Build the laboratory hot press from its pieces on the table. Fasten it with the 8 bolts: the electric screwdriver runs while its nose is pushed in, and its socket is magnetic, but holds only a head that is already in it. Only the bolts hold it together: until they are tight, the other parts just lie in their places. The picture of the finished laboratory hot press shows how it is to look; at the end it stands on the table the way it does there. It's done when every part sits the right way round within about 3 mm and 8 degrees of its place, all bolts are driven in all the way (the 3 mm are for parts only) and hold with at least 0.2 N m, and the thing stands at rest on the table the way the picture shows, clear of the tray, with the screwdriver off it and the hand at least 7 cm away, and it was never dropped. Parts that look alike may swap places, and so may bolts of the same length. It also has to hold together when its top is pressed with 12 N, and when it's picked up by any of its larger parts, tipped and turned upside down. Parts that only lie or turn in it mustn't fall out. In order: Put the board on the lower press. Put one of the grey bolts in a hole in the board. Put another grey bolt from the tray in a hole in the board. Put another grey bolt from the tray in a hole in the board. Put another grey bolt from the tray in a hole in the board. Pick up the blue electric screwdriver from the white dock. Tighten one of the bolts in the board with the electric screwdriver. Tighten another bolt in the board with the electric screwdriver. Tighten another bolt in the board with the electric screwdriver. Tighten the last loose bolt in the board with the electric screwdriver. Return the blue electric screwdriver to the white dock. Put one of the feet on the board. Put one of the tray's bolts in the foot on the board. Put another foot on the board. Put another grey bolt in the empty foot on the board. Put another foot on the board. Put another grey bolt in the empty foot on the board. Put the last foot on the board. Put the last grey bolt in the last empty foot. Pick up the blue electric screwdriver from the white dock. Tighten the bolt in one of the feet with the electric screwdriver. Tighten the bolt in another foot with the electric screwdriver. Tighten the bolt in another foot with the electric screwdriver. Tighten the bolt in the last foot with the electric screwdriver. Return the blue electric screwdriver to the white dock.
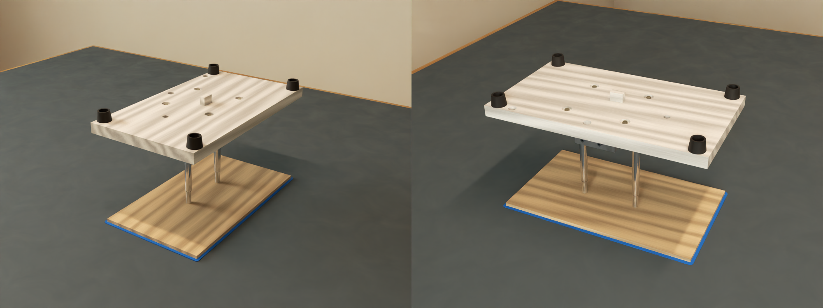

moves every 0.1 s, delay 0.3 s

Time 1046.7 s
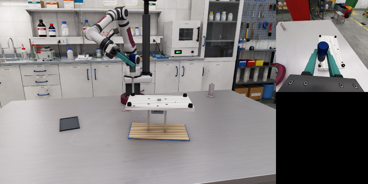C516 R496534482581557488485500401030

R501502502
hold
R500501501
R500501501
hold
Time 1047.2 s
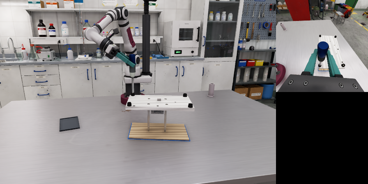C516 R496534483581557487485500401030

R501501500
hold
hold
R500502500
hold
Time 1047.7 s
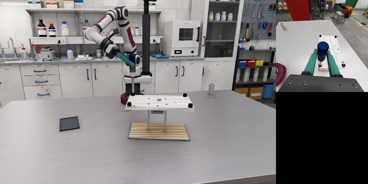C516 R496534483581557488485500401030

R500502500
hold
hold
R500502500
hold
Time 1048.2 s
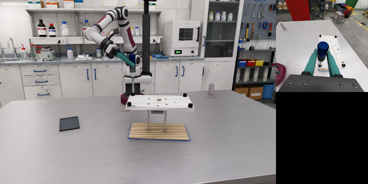C516 R496534483581557488485500401030

hold
hold
hold
hold
hold
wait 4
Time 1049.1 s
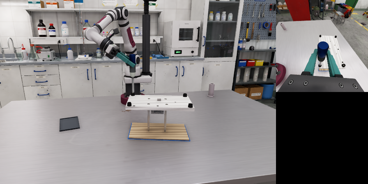C516 R496534483581557488485500401030

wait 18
R500501500
R501499500
R501498500
R501496500
R501496500
hold
R500499500
hold
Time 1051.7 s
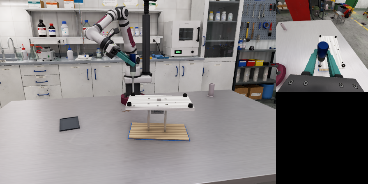C516 R496533483581557488485500401030

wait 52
R499500500
R498500500
R498500500
R498501500
hold
hold
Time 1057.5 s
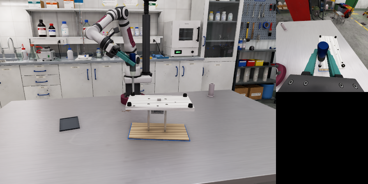C516 R496533483581557488485500401030

R500501500
hold
R500501500
R500502500
R500502500
